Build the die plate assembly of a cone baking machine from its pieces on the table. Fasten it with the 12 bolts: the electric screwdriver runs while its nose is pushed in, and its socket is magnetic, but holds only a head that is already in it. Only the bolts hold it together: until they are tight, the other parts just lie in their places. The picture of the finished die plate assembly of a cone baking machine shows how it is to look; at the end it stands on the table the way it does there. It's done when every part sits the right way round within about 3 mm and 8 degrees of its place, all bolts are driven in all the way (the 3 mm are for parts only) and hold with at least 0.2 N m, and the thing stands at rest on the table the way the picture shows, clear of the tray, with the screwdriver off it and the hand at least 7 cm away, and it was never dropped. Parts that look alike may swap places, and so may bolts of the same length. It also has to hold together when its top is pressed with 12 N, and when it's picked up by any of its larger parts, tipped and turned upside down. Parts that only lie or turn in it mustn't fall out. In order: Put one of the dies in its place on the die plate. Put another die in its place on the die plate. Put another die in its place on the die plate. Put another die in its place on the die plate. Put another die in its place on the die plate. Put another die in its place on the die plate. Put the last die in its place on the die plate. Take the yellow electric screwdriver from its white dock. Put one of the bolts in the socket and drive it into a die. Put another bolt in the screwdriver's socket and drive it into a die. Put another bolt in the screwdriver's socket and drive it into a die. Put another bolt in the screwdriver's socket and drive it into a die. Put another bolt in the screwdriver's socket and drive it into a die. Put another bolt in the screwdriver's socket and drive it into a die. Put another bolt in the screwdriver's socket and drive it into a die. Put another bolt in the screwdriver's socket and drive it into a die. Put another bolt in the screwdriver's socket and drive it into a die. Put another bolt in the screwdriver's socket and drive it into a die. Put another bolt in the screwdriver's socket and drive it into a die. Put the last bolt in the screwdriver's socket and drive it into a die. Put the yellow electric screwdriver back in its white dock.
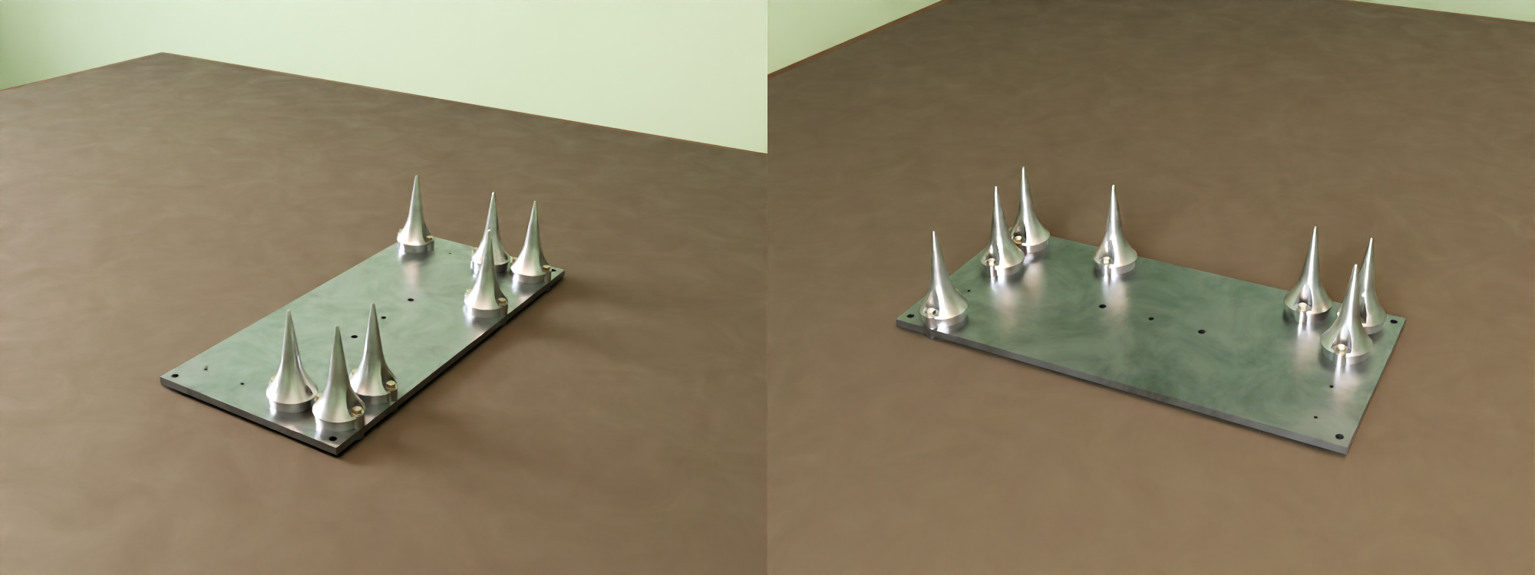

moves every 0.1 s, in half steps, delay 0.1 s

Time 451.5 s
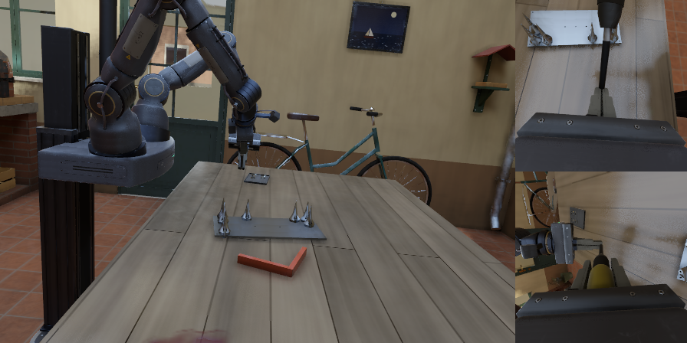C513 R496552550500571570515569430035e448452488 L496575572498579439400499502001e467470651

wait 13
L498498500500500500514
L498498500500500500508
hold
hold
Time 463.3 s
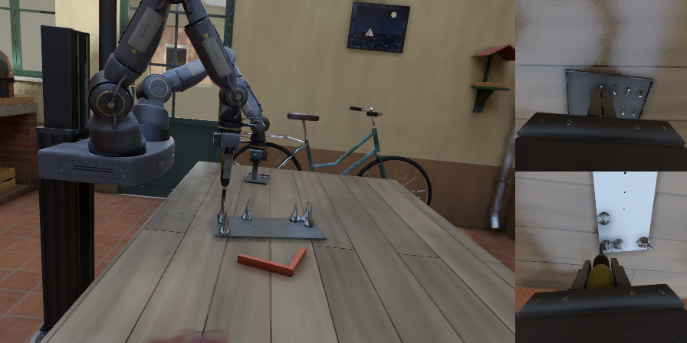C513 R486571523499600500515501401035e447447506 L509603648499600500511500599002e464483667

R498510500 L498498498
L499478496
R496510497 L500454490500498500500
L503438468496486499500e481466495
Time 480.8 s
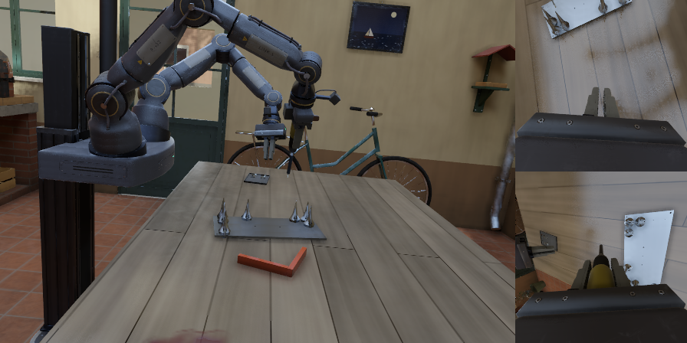C513 R537542525499594535514535407035e463461501 L519570600499589454411520540008e463472658

R564490454452500498500 L499510615527564472500
R558516457458500499500 L502508614529566474500
R551552464464500500500 L505510616530568477500
R533582475474500500500 L506512621530570481500
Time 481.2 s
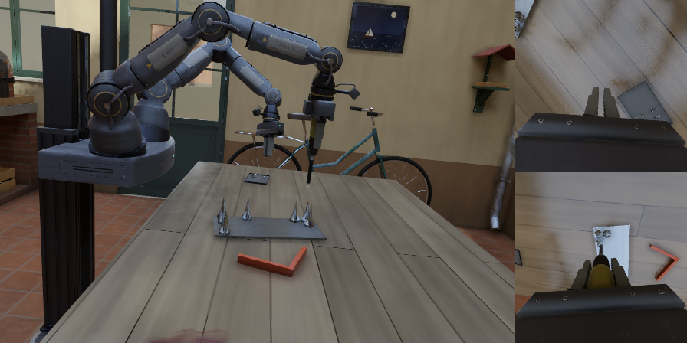C513 R550545516499600505514506401035e473471512 L520572625499596473444522580008e459472663

R514594488 L504512622529568484500e488514526
R498582498 L500526611526562488500
R494564499 L499546595524558492500
R496538499 L497572568521550495500
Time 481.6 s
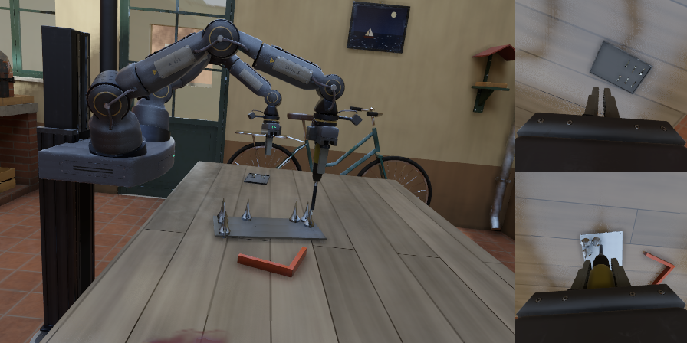C513 R552562515500600500514500401035e477477514 L520578648499600491488509599008e457476668

R498516500 L496592538517540497500
L494588511511528498500
L496568501506514499500
L498536500502504498500
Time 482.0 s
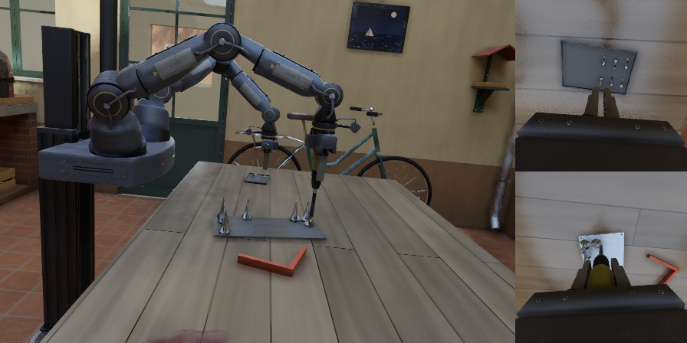C513 R552564515500600500514500401035e478478514 L520595653499600499509501600008e463484669

L498516500
hold
L498498498
hold
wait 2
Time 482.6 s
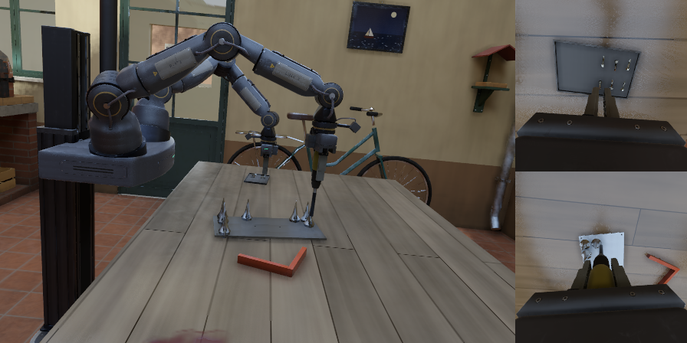C513 R552564515500600500514500401035e478478514 L520597653500600500509500600008e464486668

hold
hold
hold
hold
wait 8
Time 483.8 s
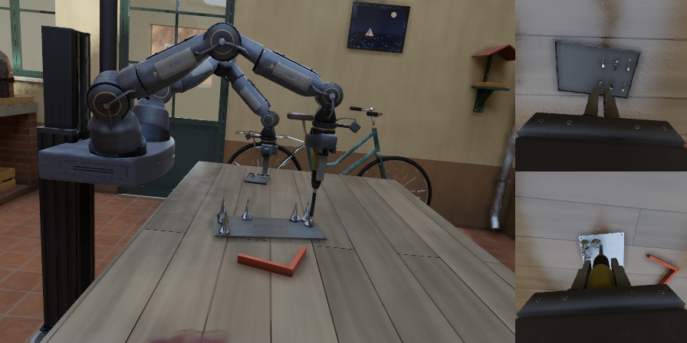C513 R552564515500600500514500401035e478478514 L520597653500600500509500600008e464486668

hold
hold
hold
hold
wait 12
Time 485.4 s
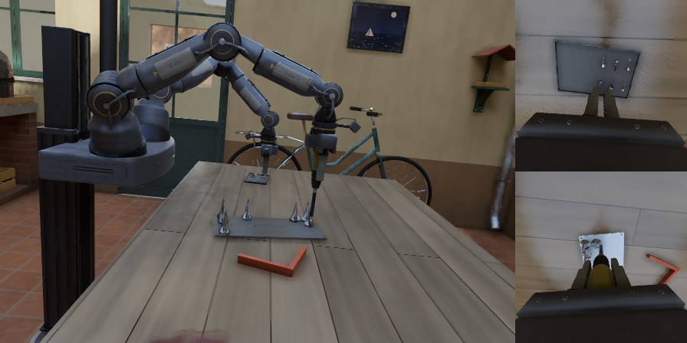C513 R552564515500600500514500401035e478478514 L520597653500600500509500600008e464486668

hold
hold
hold
hold
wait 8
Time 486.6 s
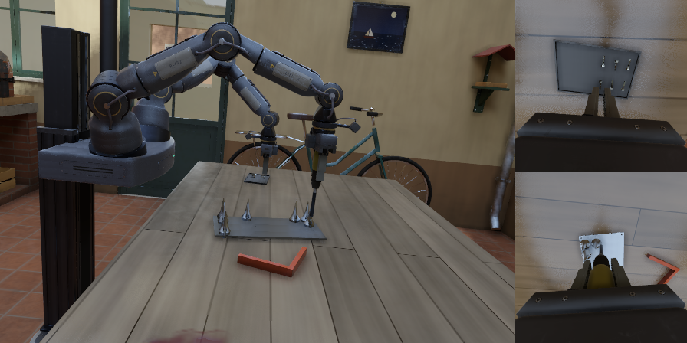C513 R552564515500600500514500401035e478478514 L520597653500600500509500600008e464486668

R498500500 L498502498
R500504502 L499510494502496500500
R501508504 L501516492502492500500
R499508504 L501516494
R498506502 L498512500
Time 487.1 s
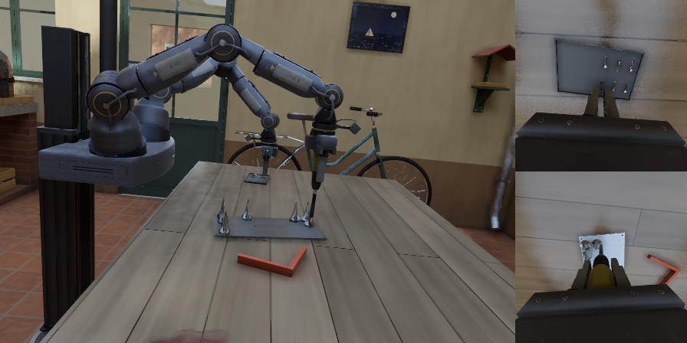C513 R552566516500600500514500401035e479479514 L520600652499600500506500600008e466487667

R496502499 L498508502
R496500497 L498506502
R496500497
R498500498 L498502500
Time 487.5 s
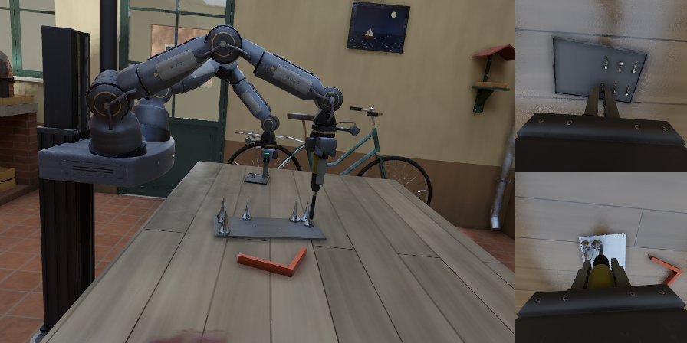C513 R552567516500600500514500401035e479480514 L520602653499600500506500600008e466488667

R498500500 L498502498
R498502500 L498504498
R498502500 L500504498
R498502498
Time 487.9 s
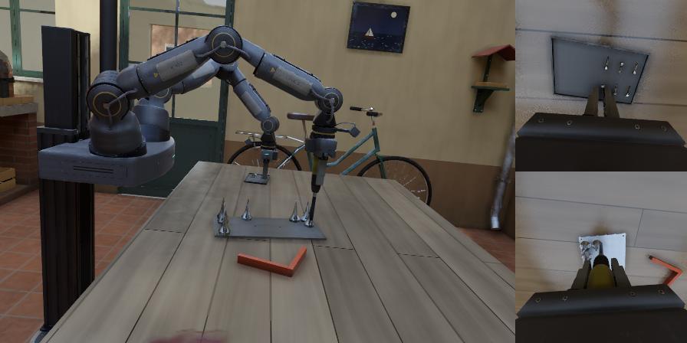C513 R552568516500600500514500401035e479480514 L520603652500600500506500600008e467489667

hold
hold
hold
L498502500
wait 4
R498498500498500500500
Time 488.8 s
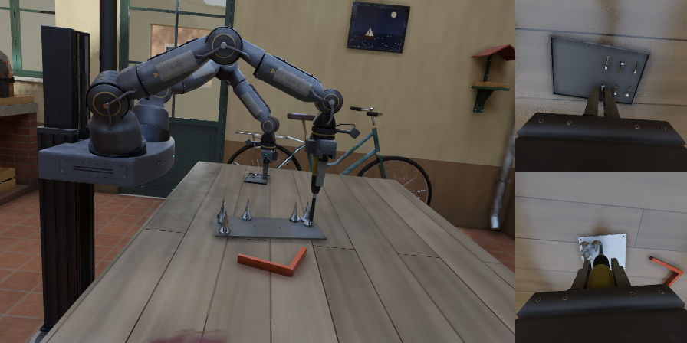C513 R552568516500600500514500401035e479480514 L521603652500600500506500600008e467489667

hold
R496504499
R496508499 L498504500500500500492
R496514497
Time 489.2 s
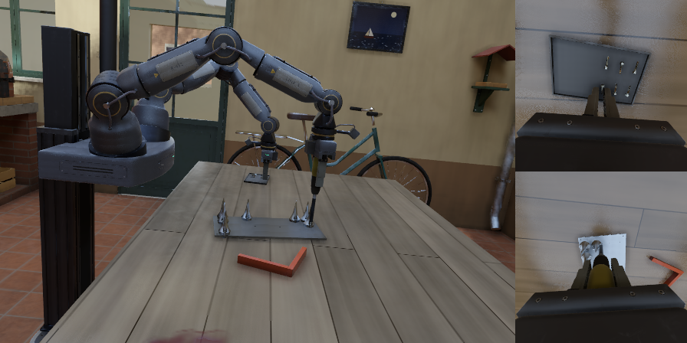C513 R552570516500600499514499401035e479481514 L521603652500600500506500600008e467489667

R496514497
hold
R498510498
hold
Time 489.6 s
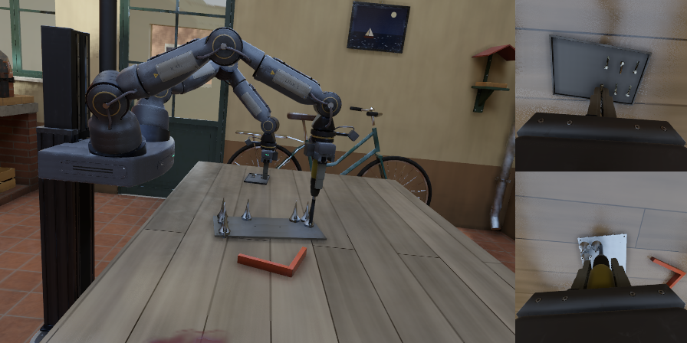C513 R552570516500600500514500401035e480481514 L521603652500600500506500600002e467489667

hold
R496510497
hold
hold
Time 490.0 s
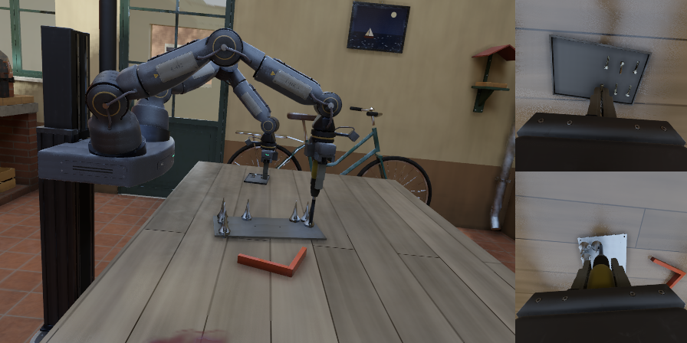C513 R552571516500600500514500401035e480482514 L521603652500600500506500600002e467489667

hold
R496510497
hold
hold
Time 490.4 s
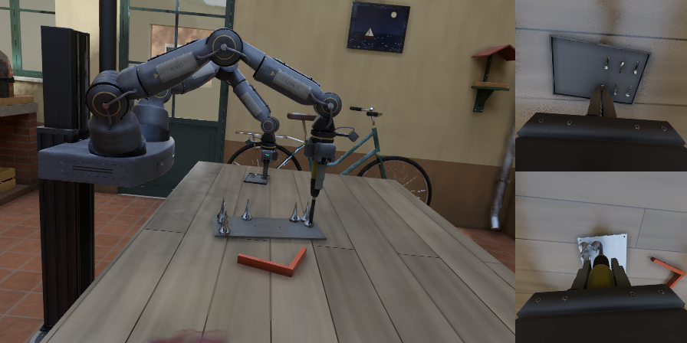C513 R552571516500600500514500401035e480482514 L521603652500600500506500600002e467489667

L496498499
R496510497 L496476497e493490503
L496450487500496502500
L491436458494482501500
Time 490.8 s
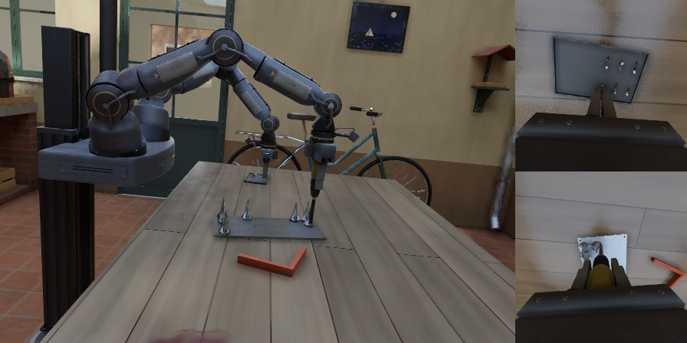C513 R552571516500600499514500401035e480481514 L520599652499600500505500600002e465487668

R497510495 L486438425488468502500
L482452400481454503500
L481468392477444506500
L480474385474436510500e505488485
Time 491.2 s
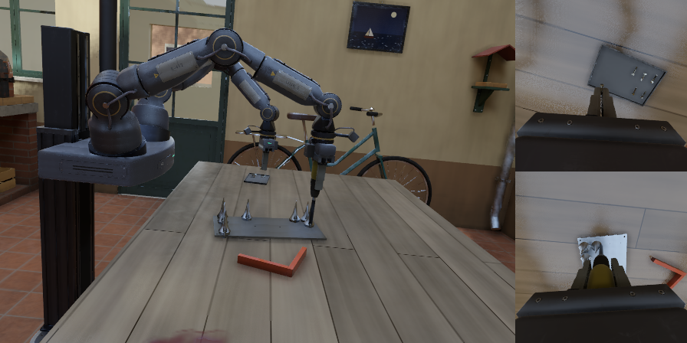C513 R552571516500600500514500401035e480482514 L517589634499599488475511596002e464478663

R496510497 L481476383471430516500
L480476385468428519500
R498512498 L480476387468428523500
L482474386469428527500
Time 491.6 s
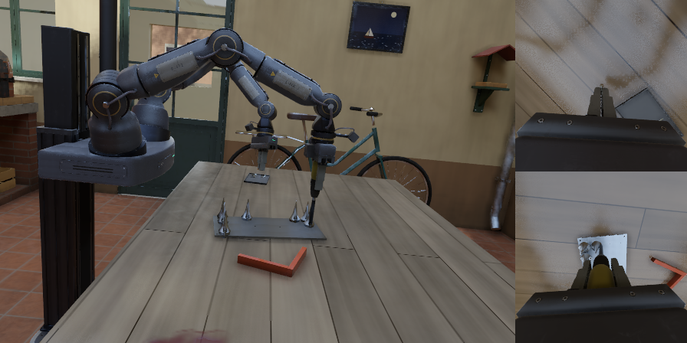C513 R552571516500600500514500401035e480482514 L514584610498594467429522567002e465476660

L482474386471432530500
L481472381472436532500e515502480
R496512497 L476472385474444532500
L476476387477452529500
